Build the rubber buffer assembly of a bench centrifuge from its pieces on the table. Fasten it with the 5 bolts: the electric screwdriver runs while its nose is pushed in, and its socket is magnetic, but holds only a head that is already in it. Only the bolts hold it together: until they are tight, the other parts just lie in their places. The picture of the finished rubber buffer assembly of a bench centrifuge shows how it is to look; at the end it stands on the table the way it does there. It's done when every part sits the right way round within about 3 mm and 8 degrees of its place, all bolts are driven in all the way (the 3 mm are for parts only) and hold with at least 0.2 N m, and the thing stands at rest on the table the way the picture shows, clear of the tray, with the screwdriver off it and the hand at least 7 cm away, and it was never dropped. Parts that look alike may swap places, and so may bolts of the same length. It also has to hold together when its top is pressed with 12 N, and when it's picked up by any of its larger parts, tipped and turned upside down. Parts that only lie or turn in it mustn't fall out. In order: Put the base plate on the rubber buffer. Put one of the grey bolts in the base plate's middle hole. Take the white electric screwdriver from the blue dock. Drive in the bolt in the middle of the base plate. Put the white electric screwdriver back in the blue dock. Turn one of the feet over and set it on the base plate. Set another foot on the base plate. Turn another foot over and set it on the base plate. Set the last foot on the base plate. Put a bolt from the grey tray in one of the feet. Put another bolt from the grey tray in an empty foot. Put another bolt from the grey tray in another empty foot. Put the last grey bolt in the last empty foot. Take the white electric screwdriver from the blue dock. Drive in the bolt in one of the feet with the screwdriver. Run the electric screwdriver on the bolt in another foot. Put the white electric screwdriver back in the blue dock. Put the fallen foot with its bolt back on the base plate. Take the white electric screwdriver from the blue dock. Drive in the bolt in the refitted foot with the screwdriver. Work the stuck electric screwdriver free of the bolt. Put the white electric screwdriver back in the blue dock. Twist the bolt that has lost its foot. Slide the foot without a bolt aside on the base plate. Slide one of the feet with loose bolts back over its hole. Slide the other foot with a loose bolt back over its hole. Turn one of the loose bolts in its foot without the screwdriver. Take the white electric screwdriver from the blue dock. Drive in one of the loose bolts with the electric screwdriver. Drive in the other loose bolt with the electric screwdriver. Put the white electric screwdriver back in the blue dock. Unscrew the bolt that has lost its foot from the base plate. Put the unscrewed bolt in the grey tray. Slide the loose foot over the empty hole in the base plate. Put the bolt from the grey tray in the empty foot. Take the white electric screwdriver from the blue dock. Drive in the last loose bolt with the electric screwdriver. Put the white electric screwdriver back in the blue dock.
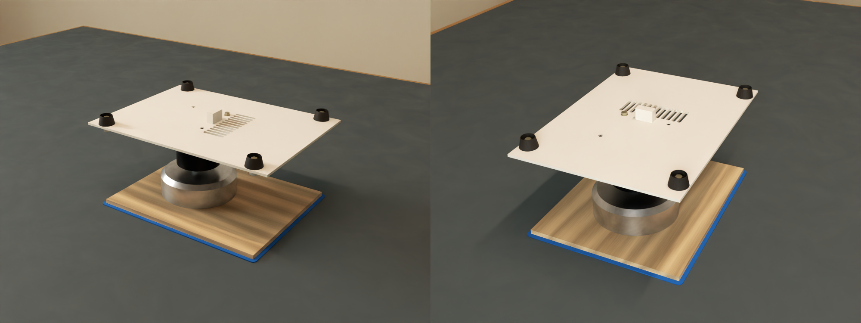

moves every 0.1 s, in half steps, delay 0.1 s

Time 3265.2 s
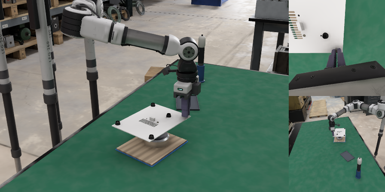C524 R531644530501600500545500590006e443565539

hold
hold
hold
hold
hold
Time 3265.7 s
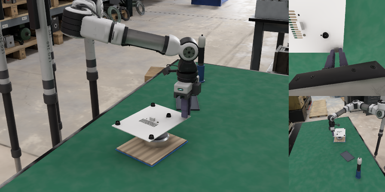C524 R532644530501600500545500590014e443565539

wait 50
R500500500500512500500
R500500500500552500500
R499500502500592500500
R502500501500614500500
R502498501501618498500
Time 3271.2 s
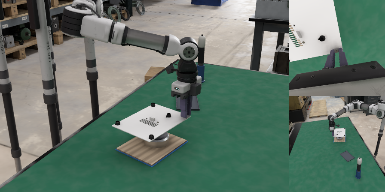C524 R531644530500600499577500564014e444564539

R500498500501618498500
R498500499501616498500
R500500500502616501500
R500500500502616501500e503500500
R499500502500616500500
